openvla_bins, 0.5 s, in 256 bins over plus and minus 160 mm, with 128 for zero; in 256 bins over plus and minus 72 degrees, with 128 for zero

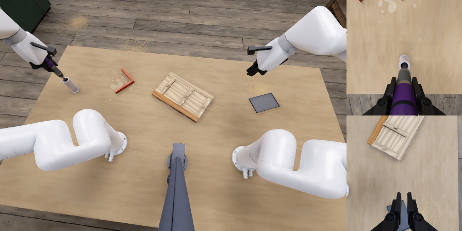R 366 -207 703, -35 36 87, 11 -90 42, 11. L -598 -244 744, 13 43 90, -12 90 -41, 29. Camera 785, 0 -41 -91

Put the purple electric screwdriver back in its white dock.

128 128 128 128 128 128 32 129 132 138 128 128 128 0
